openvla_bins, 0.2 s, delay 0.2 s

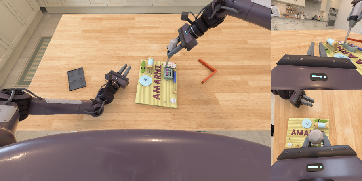R 174 -201 611, -58 39 72, 0 -88 47, 34. L -47 -132 691, 50 -77 40, 87 44 -23, 16. Base. Head 0 62. Camera 630, 0 -47 -88

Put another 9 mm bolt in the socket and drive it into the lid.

128 127 127 128 128 128 0 128 128 128 128 128 128 37 128 128 128 128 128
